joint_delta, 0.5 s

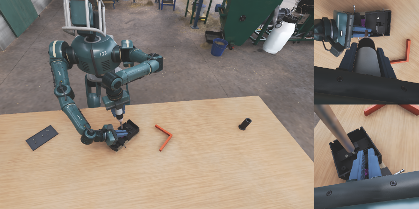R joints 79 -11 -95 22 -32 74 -93, 538 158 70, -31 79 -53, 93 36 0, 8. L joints 110 28 -92 76 -75 101 -110, 525 148 253, 0 0 -100, -37 93 0, 37. Torso joints 285. Base. Camera 1007 230 863, -64 15 -75, 16 99 6

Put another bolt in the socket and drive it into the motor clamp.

R492491500481499503489501 L493584505546484511256463 T502
